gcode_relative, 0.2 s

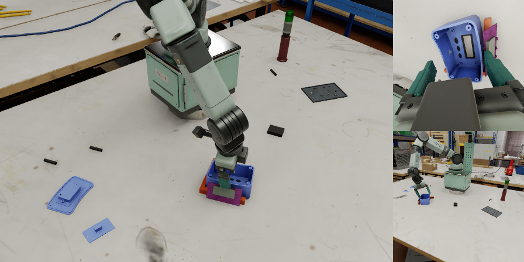R 380 -170 75, -16 27 -95, 49 -81 -31, 94. Camera 875 -688 816, -59 48 -65, 63 78 0

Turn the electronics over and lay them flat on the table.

G91 G1 X-0.5 Y1.2 Z-2.3 A-2.8 B-1.6 C0.0 S94.0
